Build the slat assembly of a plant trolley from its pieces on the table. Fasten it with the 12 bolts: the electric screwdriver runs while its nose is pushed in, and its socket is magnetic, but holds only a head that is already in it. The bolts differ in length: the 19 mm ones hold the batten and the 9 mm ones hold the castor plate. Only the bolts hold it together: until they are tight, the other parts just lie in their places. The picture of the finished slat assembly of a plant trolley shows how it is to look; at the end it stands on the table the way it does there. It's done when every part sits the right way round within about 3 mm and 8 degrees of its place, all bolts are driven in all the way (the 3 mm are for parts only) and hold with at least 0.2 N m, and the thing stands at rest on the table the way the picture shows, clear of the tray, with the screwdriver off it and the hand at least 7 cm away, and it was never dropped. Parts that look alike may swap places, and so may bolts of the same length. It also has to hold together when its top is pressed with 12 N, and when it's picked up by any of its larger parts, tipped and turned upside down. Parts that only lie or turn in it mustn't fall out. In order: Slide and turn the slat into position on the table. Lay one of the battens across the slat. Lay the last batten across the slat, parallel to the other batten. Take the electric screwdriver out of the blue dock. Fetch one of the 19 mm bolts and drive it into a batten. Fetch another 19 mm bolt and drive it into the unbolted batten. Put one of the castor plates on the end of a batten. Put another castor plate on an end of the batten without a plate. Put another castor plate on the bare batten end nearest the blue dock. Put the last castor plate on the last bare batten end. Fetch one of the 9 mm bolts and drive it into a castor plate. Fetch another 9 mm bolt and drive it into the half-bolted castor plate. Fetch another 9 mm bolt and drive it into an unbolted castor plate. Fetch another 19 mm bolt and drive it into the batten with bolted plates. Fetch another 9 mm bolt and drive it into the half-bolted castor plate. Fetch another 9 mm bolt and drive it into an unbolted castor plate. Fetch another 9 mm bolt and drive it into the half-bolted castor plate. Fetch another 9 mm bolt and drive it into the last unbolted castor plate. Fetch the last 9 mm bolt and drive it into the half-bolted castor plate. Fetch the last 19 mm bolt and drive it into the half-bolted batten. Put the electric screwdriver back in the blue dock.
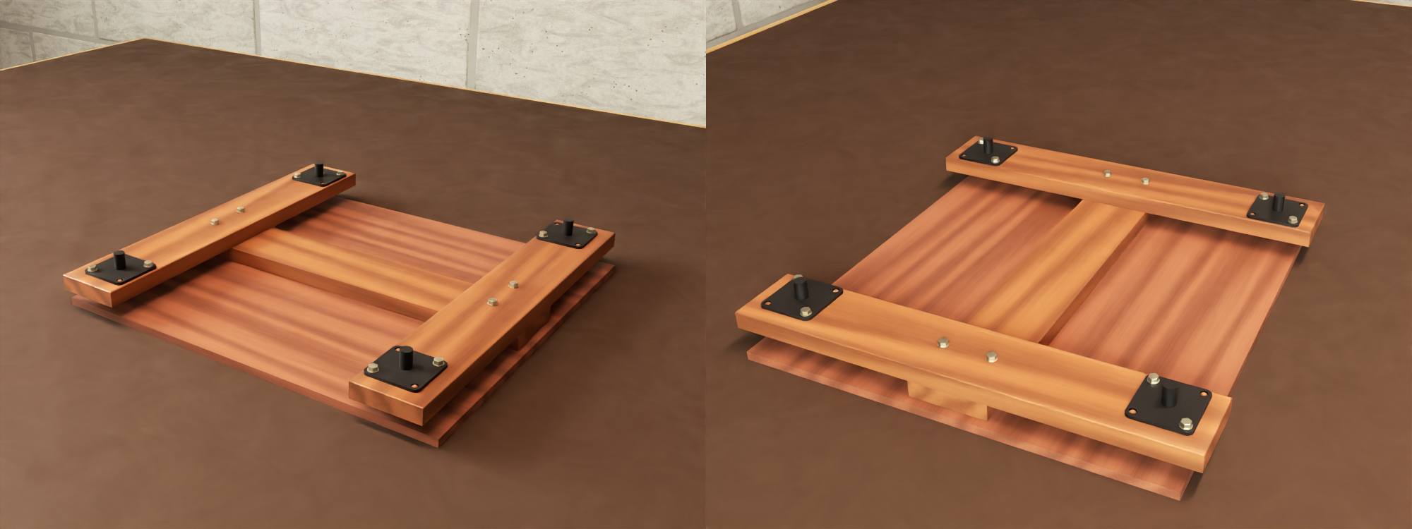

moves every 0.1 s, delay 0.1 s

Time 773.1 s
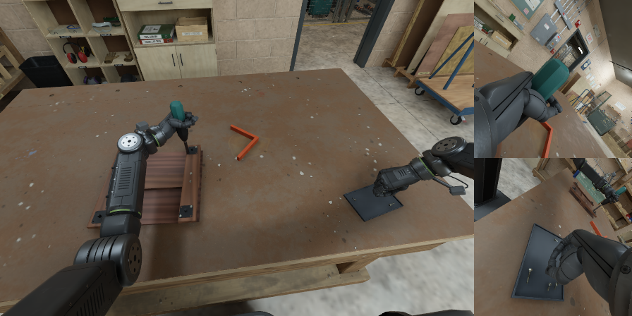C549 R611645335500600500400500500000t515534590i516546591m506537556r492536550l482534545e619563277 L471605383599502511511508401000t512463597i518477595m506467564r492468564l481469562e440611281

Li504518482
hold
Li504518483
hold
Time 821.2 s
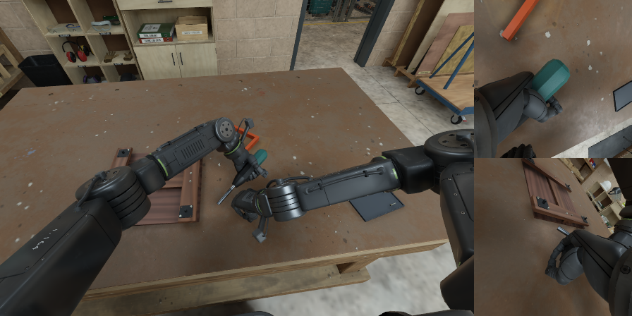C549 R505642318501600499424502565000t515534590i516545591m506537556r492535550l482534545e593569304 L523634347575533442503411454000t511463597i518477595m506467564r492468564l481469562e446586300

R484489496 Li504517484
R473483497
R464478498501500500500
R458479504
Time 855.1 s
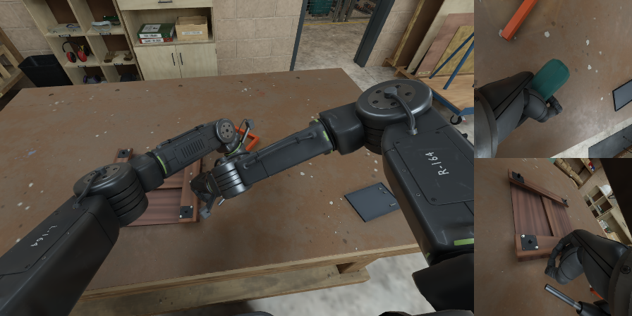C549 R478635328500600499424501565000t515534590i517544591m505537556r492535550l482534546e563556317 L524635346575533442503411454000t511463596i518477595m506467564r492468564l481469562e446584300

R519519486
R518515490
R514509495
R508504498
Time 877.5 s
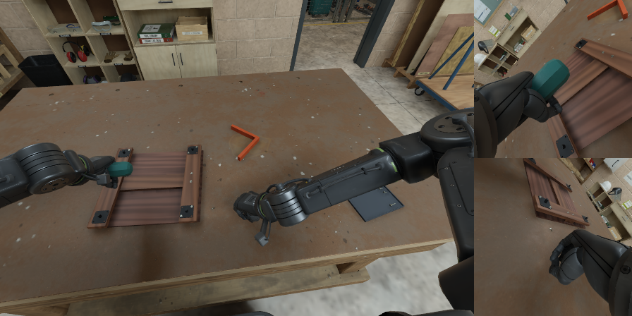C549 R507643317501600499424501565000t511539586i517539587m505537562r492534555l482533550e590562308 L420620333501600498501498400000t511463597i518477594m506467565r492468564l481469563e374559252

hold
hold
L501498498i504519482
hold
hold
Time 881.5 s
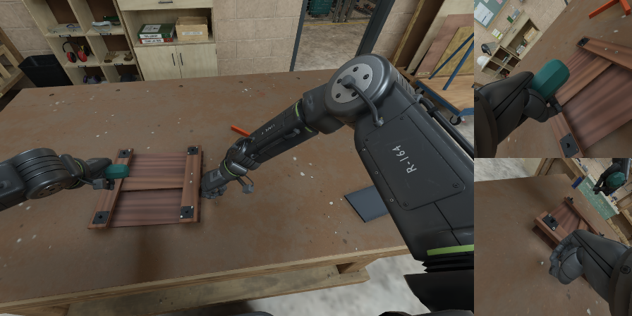C549 R484646336499600500401499487000t510537588i516541589m505537562r492534555l482533550e549546318 L418621333500600499501499400000t511463596i518477595m506467565r492468564l481469563e374560250

R502498501t502496500
hold
hold
Lt511481491
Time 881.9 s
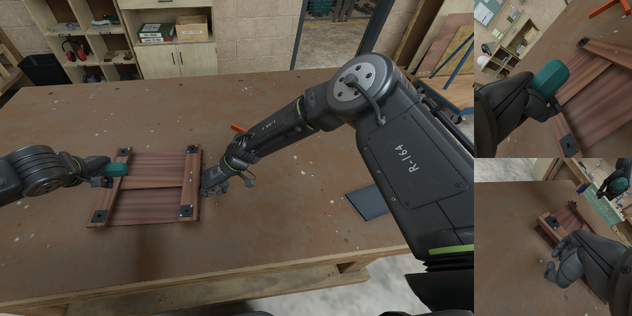C549 R484645337499600500402499480004t514528590i515551592m505537562r492534555l482533550e550546318 L419619333500600499501499400000t511463597i518477595m506467565r492468564l481469563e374558250

hold
hold
Li503517484
hold
hold
Li504517484
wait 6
Lt511481492
Li503517485
hold
hold
Li504519482
hold
hold
hold
hold
hold
Li504518483
hold
hold
hold
hold
hold
Lt511481491
hold
hold
Li503517484
hold
R501496499
R500490499
R500482499e502489499
R500476499e505485498
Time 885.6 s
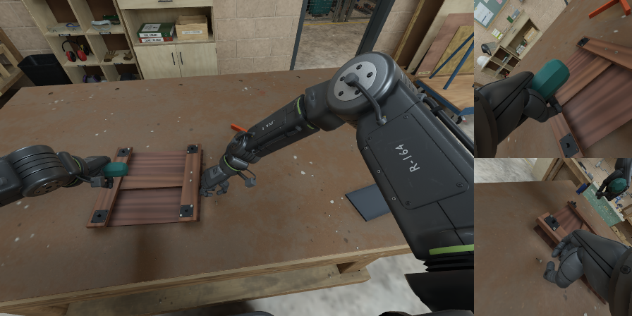C549 R484644337499600500402499480004t515527590i515551592m505537562r492534555l482533550e550545318 L419619333500600499501499400000t511463596i518477594m506467565r492468564l481469563e374558250

R500475499
R501478499e506488498 Li504517484
R501484499
hold
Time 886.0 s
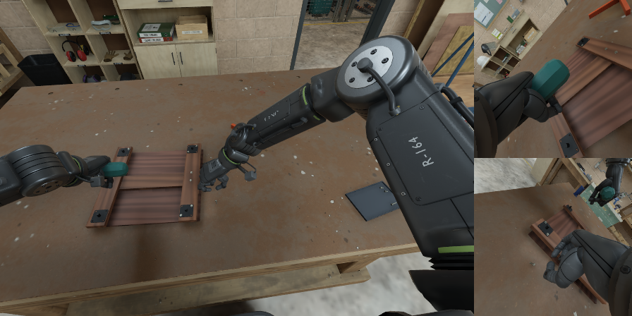C549 R484636337499600500402499480004t515527590i515551592m505537562r492534555l482533550e552540317 L419619333500600499501499400000t511463596i518477594m506467565r492468564l481469563e374558250

hold
hold
hold
R501499499
hold
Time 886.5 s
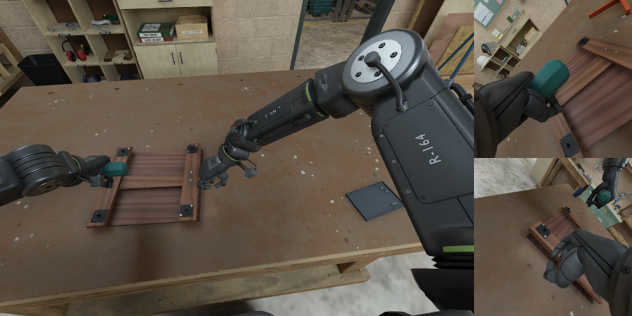C549 R484634337499600500402499480004t515527590i515551592m505537562r492534555l482533550e553539317 L419619333500600499501499400000t512463596i518477594m506467565r492468564l481469563e374557250

Li503517485
R497498499501500501500
R488496499502500505500
R474493500505501511500 Li504519482
R459488503508502518500e502519503
R447481507512505524500e503525504
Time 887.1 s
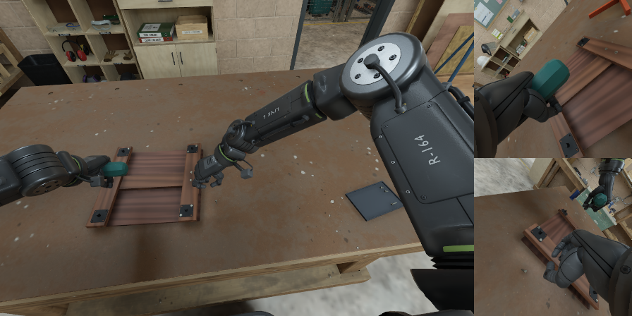C549 R479633337493600502402494480004t515527590i515551592m505537562r492534555l482533550e553540317 L419619333500600499501499400000t511463596i518476595m506467565r492468564l481469563e374557250

R441475513515509526500
R443470520517515525500
R453470527517520521500e508543501
R467473531516523513500e510547499 Li504518483
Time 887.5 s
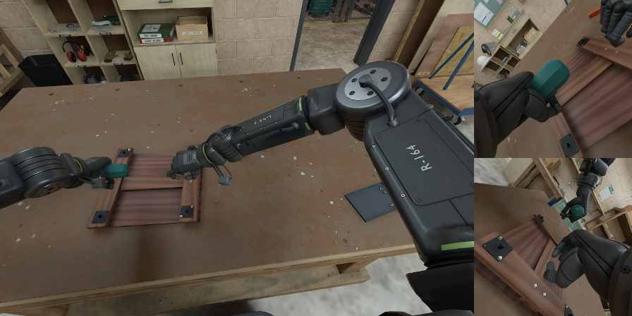C549 R460627342469593519405471487004t515527590i515551592m505537562r492534556l482533550e553549318 L419620333500600499501499400000t511463596i518477595m506467565r492468564l481469563e374558251

R485481531511523504500e511550497 Le500503501
R502491524504519494500e513551495
R522505515497513484500e516551491
R541521503490505477500e519552488
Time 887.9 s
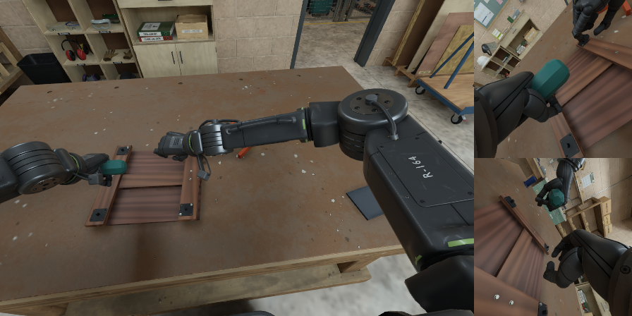C549 R454618353472589537406468506004t515527590i515551592m505537562r492534556l482533550e557560318 L419618333500600500501500400000t511463596i518477595m506467565r492468564l481469563e374557250

R553530490485495474500e521549485
R557530477481486476500e521544484 Le500503501
R554524469480478481500e520538484
R548516465480475487500e517532485
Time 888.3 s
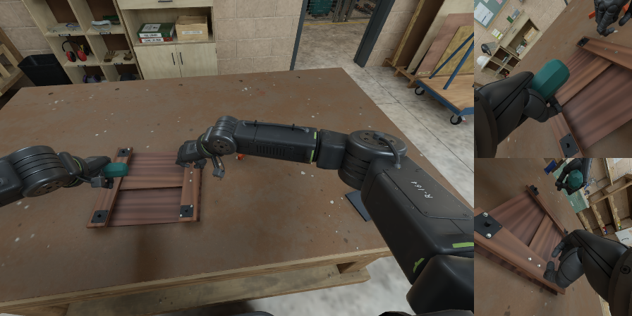C549 R470629350496597522400494506004t515527590i515551592m505537562r492534556l482533550e563577314 L419619333500600499501499400000t512463596i518477594m506467565r492468564l481469563e374557250

R540509467482474493500e514526487
R531503472486478497500
R522500480490483500500e506513492 Li503517484
R513499488
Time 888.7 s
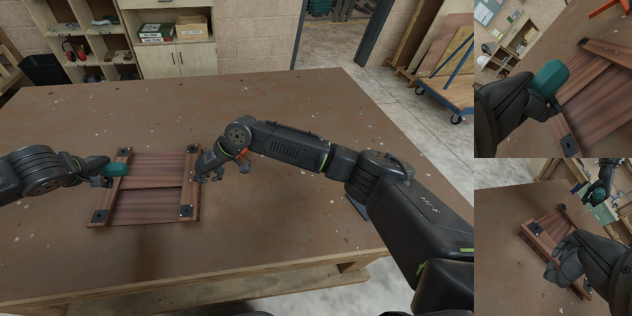C549 R482632340500600504402501480004t515527590i515551592m505537562r492534556l482533550e569586309 L418619333500600499501499400000t512463596i518477594m506467565r492468564l481469563e373558250

hold
hold
hold
hold
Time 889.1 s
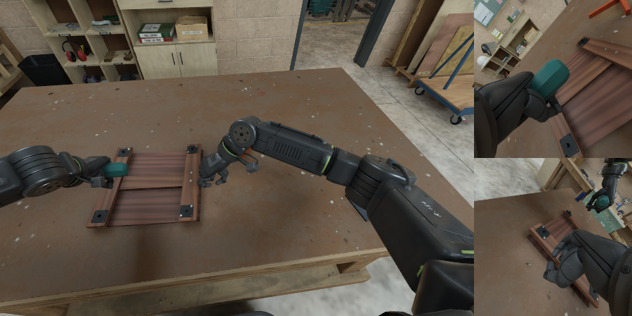C549 R484632338500600500403500474004t515527590i515551592m505537562r492534556l482533550e570588308 L418619333500600499501499400000t512463596i518477594m506467565r492468564l481469563e374558250

hold
Li504518484
hold
R501505498 Li504518483
R502513498 Lt511482492i504519481
R502524497
R502531497500500500500 Li504518482
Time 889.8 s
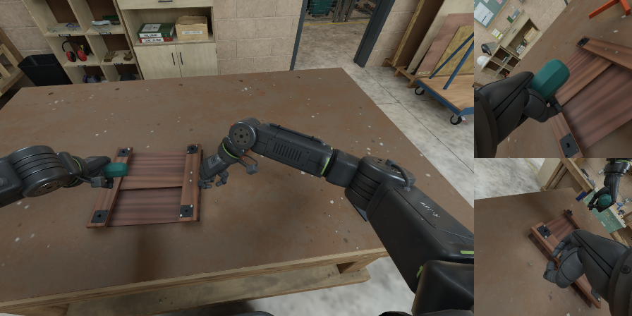C549 R484634338500600500403500474004t515527590i515551592m505537562r492534556l482533550e570589308 L418619333500600499501499400000t511463596i518477594m506467565r492468564l481469563e374558250

R501530498 Lt511481492i503517484
R501525498
R501515499
hold
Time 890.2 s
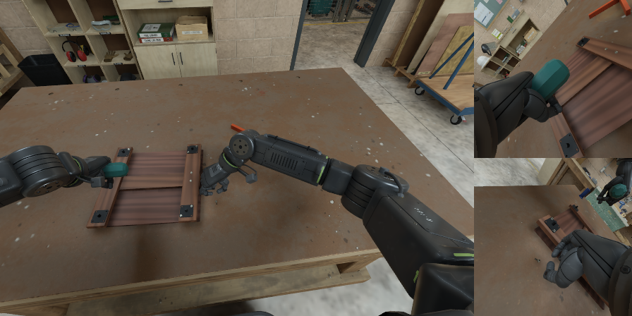C549 R484643337500600500403500474004t515527590i515551592m505537562r492534556l482533550e568593306 L418619333500600499501499400000t511463597i518477594m506467565r492468564l481469563e373558250

Lt511481491
hold
hold
hold
hold
hold
Lt511481492
hold
hold
hold
Li503517485
hold
Lt511481491
Li504519481
hold
Li504519482
Li504517484
hold
Li504518483
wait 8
Li503517484
hold
hold
Li504518484
hold
Li504518483
Lt511482492i504520481
hold
Li504519482
hold
R501500498
R502503494500499500500
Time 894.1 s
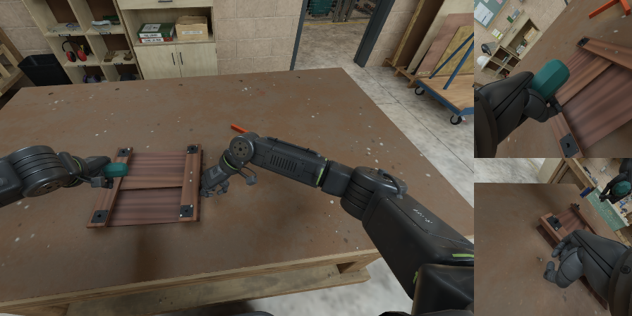C549 R485645337500600500403500474004t515527590i515551592m505537562r492534556l482533550e568593305 L418619333500600499501499400000t511463596i518477595m506467565r492468564l481469563e373558250

R503507490
R504510489
R504512489500499500500
R503512492
